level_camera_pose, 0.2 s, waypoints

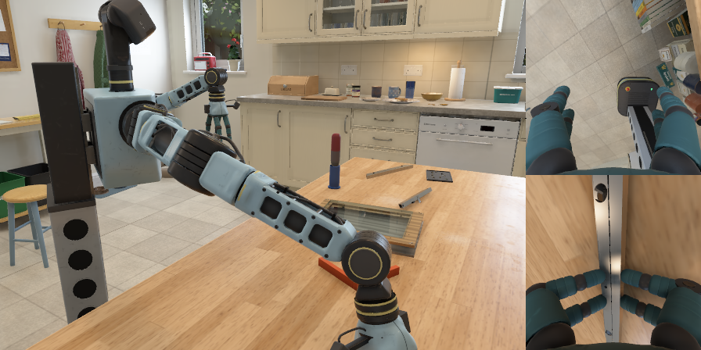R 185 484 460, 18 95 -26, -53 31 79, 15, tips 19 -16 107, 19 15 108, -19 15 107, -19 -16 108. L -172 286 1504, 0 100 0, 46 0 -89, 112, tips 19 66 131, 19 -66 131, -19 -66 131, -19 66 131. Base. Camera 485, 0 28 96, 100 1 0
R546621365518595474447531579015t500500500i500500500m500500500r500500500 L457572626500600500546500411112t500500500i500500500m500500500r500500500 B500500500

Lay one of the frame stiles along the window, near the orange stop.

R546614365518595474447531579000t500505497i500492495m500493497r500509495
